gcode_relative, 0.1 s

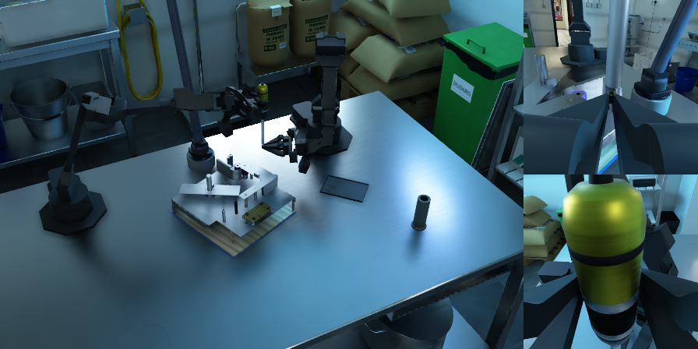R 195 163 324, -12 94 -33, 99 13 0, 34. L 201 162 152, -44 -89 -12, -90 44 0, 3. Camera 1635 -504 1308, -71 32 -63, 42 91 -1

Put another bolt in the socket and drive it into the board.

T1 G91 G1 X0.0 Y0.0 Z0.0 A0.0 B0.0 C0.0 S29.3
T2 G91 G1 X-0.1 Y0.0 Z0.6 A0.0 B0.0 C0.0 S2.0
